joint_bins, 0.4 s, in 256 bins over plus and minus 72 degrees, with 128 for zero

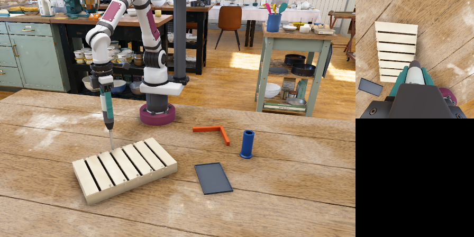R joints 10 15 109 -18 64 19, 354 -63 954, 1 0 -100, -73 -69 -1, 35. Camera 1113 360 1376, -86 -20 -47, -23 97 0

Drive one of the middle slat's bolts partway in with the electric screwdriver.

128 129 127 128 128 128 3
